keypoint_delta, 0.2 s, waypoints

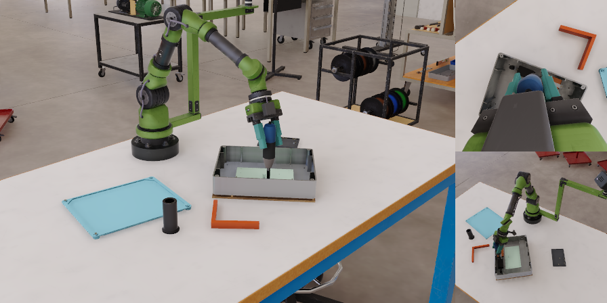R 128 629 1554, 22 88 -42, -90 1 -43, 42. Camera 803, 0 39 92, 100 0 0

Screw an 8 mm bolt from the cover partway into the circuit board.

R500504500488502496506501505
